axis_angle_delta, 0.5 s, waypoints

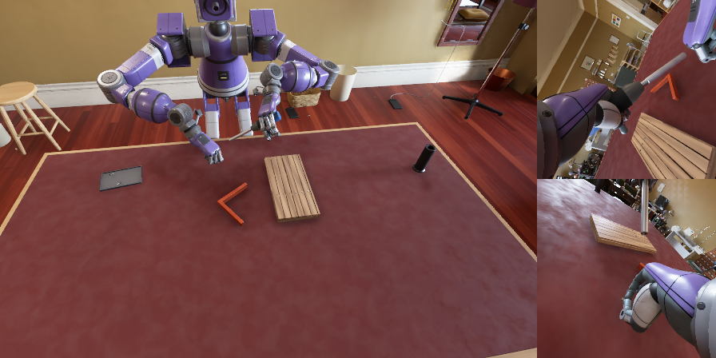R 515 -72 28, 0 3 -100, 68 73 2, 0, tips 18 41 105, 19 54 107, 7 45 63, -10 43 56. L 555 159 174, 50 26 -83, -79 53 -31, 0, tips 19 -68 115, 22 -74 125, 5 -43 121, -13 -61 121. Base. Camera 1339 11 789, -67 12 -73, 15 99 2

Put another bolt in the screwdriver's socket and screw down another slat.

right position: 0.0 -2.5 1.7; rotation: 0.62 0.05 -0.78 20.4; gripper: 0.1; thumb: 0.1 0.4 -0.2; index: 0.0 -0.5 -0.2; middle: 0.0 0.0 0.0; ring: 0.0 -0.1 0.0
left position: 0.0 0.0 0.1; rotation: -0.86 0.50 0.10 0.2; thumb: 0.4 -2.5 -2.0; index: 0.0 1.0 -0.2; middle: 0.0 0.7 -0.4
base: 0.0 0.0 0.0
